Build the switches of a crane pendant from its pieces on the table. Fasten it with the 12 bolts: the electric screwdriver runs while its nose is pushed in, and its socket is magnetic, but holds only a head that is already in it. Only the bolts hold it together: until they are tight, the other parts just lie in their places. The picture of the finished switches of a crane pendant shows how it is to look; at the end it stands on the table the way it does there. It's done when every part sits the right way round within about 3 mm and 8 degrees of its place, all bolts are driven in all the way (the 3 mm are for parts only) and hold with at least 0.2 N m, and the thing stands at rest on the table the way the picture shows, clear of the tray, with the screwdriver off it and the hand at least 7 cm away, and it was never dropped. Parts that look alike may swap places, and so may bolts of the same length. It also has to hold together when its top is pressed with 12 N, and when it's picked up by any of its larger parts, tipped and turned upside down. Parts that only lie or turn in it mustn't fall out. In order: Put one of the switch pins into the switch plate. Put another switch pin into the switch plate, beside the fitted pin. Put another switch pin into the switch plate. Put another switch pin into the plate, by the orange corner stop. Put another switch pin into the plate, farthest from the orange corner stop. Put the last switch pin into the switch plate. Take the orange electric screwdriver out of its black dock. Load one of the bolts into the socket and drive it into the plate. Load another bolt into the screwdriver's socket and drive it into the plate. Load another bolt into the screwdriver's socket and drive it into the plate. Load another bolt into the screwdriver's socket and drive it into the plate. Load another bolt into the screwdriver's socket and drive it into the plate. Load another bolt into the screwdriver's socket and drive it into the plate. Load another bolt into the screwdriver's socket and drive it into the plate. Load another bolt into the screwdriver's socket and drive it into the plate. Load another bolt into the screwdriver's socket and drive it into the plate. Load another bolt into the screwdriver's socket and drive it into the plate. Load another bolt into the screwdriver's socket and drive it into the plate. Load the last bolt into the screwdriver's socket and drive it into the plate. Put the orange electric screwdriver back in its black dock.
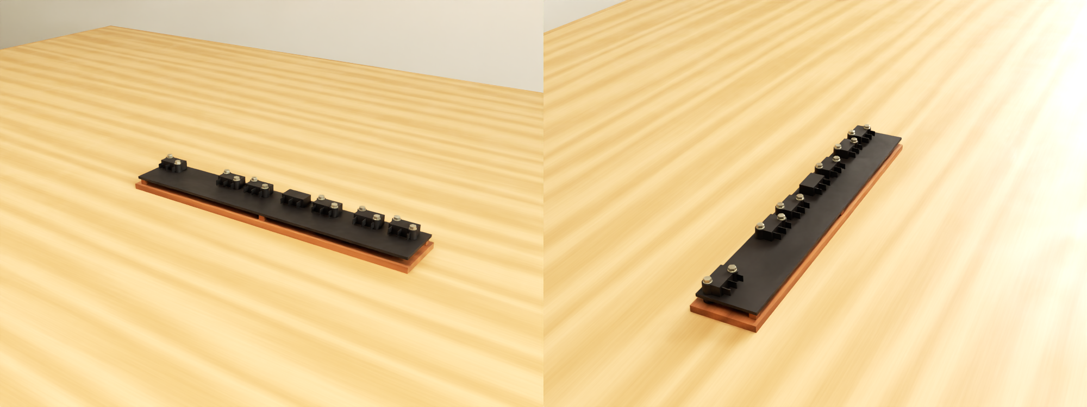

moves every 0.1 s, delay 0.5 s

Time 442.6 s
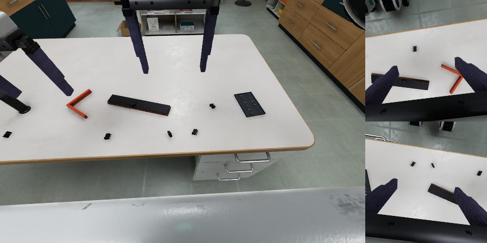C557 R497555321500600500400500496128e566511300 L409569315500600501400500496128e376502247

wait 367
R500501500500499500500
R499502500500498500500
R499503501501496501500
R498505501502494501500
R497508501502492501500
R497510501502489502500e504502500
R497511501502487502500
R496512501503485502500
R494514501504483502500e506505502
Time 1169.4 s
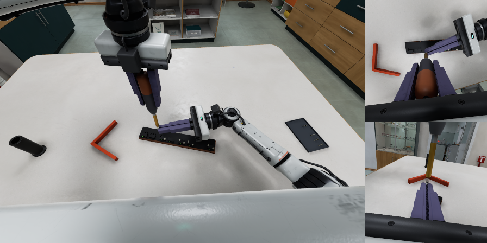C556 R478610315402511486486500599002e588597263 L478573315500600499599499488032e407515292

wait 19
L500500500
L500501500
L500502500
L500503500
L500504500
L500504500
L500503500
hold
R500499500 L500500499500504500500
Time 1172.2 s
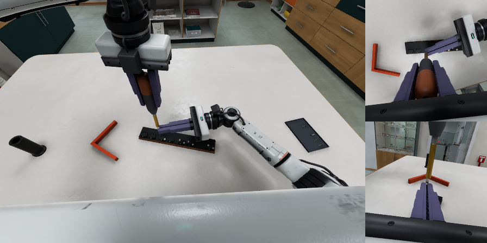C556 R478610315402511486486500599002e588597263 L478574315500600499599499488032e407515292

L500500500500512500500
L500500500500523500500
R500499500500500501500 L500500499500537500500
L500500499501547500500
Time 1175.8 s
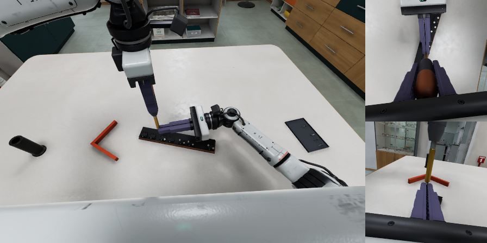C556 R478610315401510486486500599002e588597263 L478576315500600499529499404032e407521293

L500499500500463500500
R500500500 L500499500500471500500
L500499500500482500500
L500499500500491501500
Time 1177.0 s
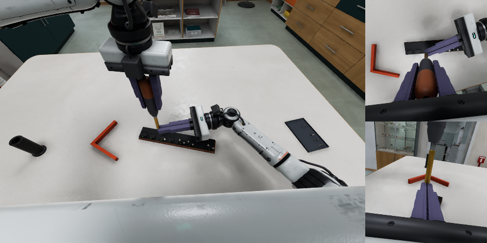C556 R478610315401510486486500599001e588597263 L478577315500600499599500487032e407517292

hold
hold
hold
hold
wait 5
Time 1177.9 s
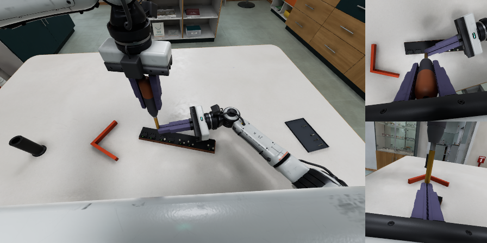C556 R478610315401510486486500599001e588597263 L478577315500600499599499487032e407517292

hold
L500499500
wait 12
R500500500500500500514
R500500500500500500511
hold
hold
hold
hold
R501500500
R504500500
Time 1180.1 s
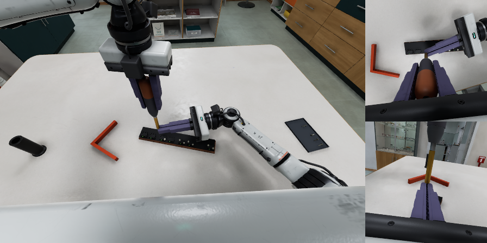C556 R478610315401510486486500599002e588597263 L478577315500600499599500487032e407517292

R508500501
R515499502
R522498503500500499500
R529499503501500497500 L500500500500503500500
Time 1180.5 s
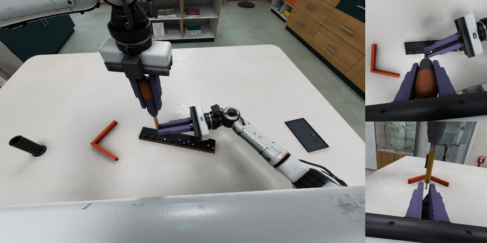C556 R478610315401510486486500599013e588597263 L478577315500600499599500487032e407517292

R534501502501500494500 L501501499500507500500
R541503501502500490500 L501505500500518500500
R548504501503499487500 L501508500500530500500
R553504502503499485500 L500510500500539500500
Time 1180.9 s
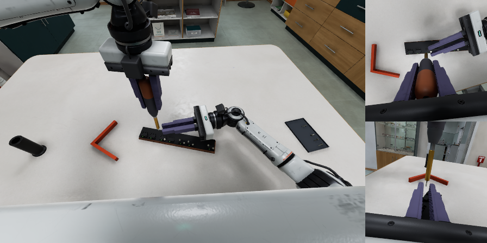C556 R483610316401510486486500599013e590597262 L478577315500600499599500487032e407517292

R554503501503499485500 L500512500500545500500
R553503500503499486500 L500513500500547499500
R552504500503499486497 L501513499500547499500
R552504500503499485500 L501512499500543500500
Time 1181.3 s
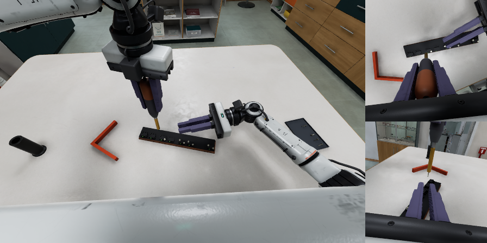C556 R499610317403523487487499599013e601592261 L478579315500600499595500467032e407518292

R553504500503499485506 L501510499500537500500e501504501
R554504500502499485514 L500506500500525500500
R554503501502499485500 L499503500500513500500
R553503502503499485500 L500501500500506500500
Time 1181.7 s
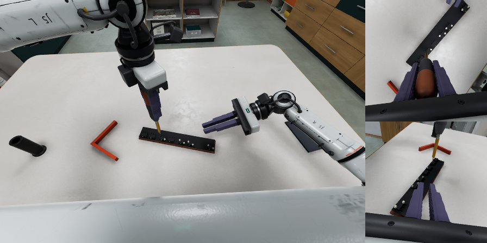C556 R523612317411544488485498599013e615580258 L478584315500600500553500415032e407523293

R553503502503499485495
R554503501503499486500
R555503500502499485500
R555502500502499485500
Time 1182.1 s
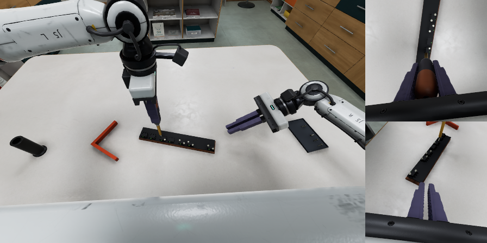C556 R544616313424564490484497599009e622570250 L476591311500600500508500400032e404528290

R555502501503499485500
R556502500503499485500
R556501501502499485500
R555500502502499485500
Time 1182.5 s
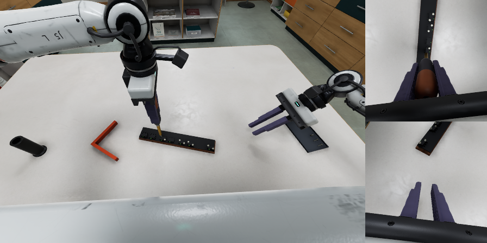C556 R565617314437577492483496598023e628560247 L476591311500600500504500400032e404528290

R555500503502499485500
R555500502502499484500
R554500501502499484500
R552500502502499485500
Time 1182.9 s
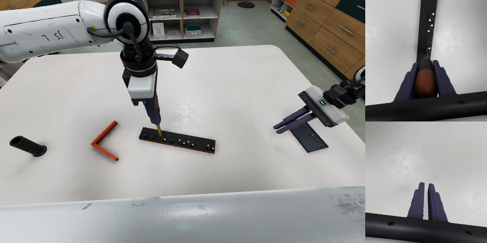C556 R593618314459591495480496598009e631551243 L476591311500600500504500400032e404528290

R549501502502499487500
R537507501502499490500
R523513501501500493500
R510518501
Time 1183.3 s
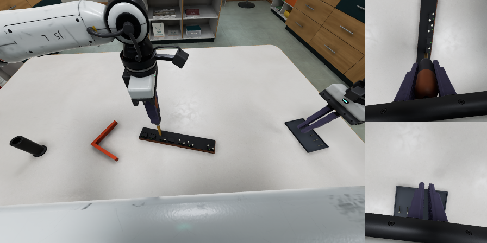C556 R614618314478597497478498598009e633547241 L476591311500600500504500400032e404528290

R502519501
R500514501
R500507500
R500503500
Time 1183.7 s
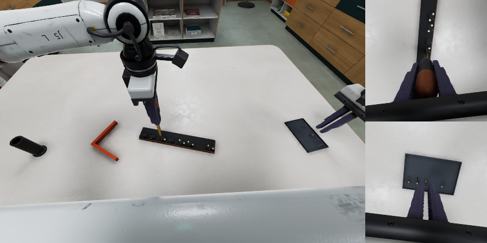C556 R636620315498600500477500597009e633545240 L476591311500600500504500400032e404528290

hold
hold
hold
hold
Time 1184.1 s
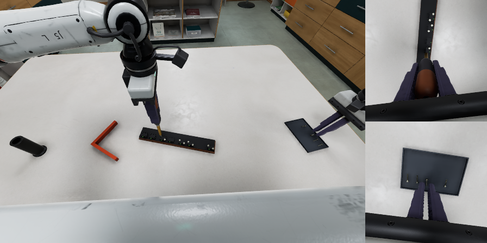C556 R637626316499600500477500597009e633547241 L476591311500600500504500400032e404528290

hold
hold
hold
hold
hold
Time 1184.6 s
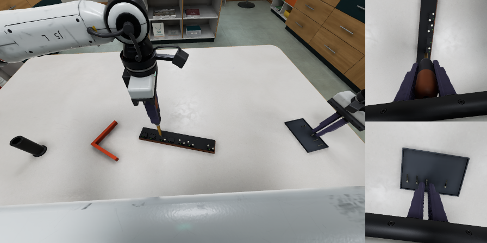C556 R637627316500600500477500597009e633548241 L476591311500600500504500400032e404528290

hold
hold
hold
hold
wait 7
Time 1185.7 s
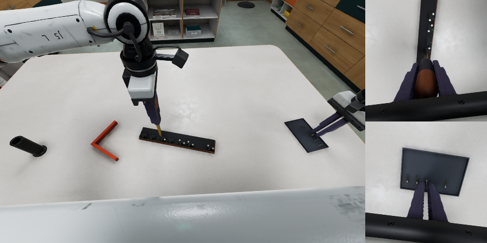C556 R637627316500600500477500597009e633548241 L476591311500600500504500400032e404528290

hold
hold
hold
hold
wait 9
